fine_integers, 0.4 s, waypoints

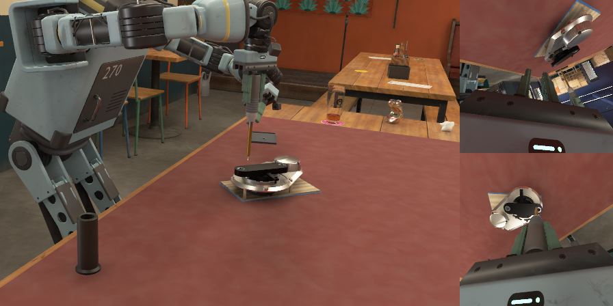R 558 -129 274, 0 0 -100, -51 -86 0, 31. L 488 169 144, 0 -79 -61, 76 -40 51, 22. Base. Camera 907 -1447 532, -28 92 -29, 95 31 6
55839,-12929,27379,-30297,8268,0,3120,48824,16878,14440,20622,9491,-4672,2188,0,0,0

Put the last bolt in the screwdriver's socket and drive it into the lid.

55983,-13069,25709,-30246,8268,45,2121,48045,26813,12366,24885,5351,-1736,2188,-1,22,0
